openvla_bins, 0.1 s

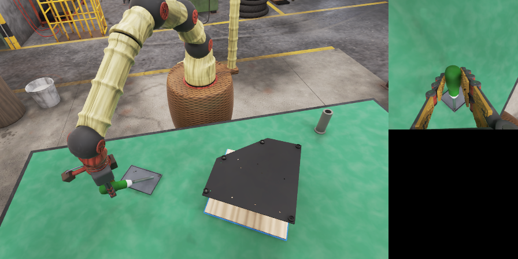R -286 196 784, -9 60 80, -53 -70 47, 35. Base. Camera 776, -6 -71 -70

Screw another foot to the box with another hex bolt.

125 126 129 121 131 122 50 128 128 128
